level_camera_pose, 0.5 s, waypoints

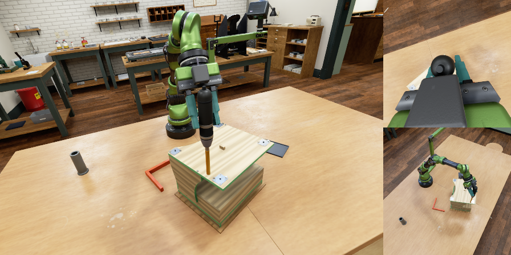R 13 215 393, 12 85 -52, -97 0 -22, 36. Camera 1350, -4 50 86, 100 9 0
R503554348512585448403500478036

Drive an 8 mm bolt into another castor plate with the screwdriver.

R505554348512585448403500478026
